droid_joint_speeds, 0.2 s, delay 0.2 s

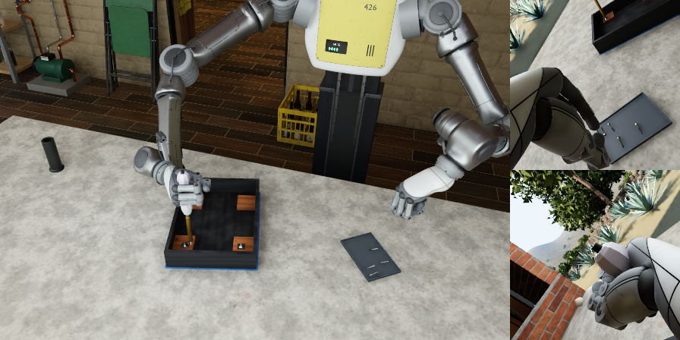R joints 48 52 -77 64 29 51 132, 727 -216 225, -14 99 5, 99 14 3, 0, tips 23 66 114, 22 45 69, 6 44 69, -11 40 64. L joints 24 40 -18 115 62 -82 -13, 591 232 148, -1 0 -100, -56 83 1, 0, tips 18 -40 122, 19 -62 124, 7 -47 80, -11 -43 71. Torso joints 755. Base. Camera 1455 127 863, -77 -25 -59, -32 95 0

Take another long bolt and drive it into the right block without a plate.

[0.00, 0.00, 0.00, 0.00, 0.00, 0.00, 0.00, 1.00, 0.000, 0.000, 0.000, 0.000, 0.000, 0.000, 0.000, 0.000, 0.000, 0.000, 0.000, 0.000, 0.42, -0.08, -0.28, -0.72, 0.63, -0.30, -1.27, 1.00, 0.000, 0.000, 0.000, 0.000, 0.000, 0.000, 0.000, 0.000, 0.000, 0.000, 0.000, 0.000, 0.000, 0.000, 0.000, 0.00]
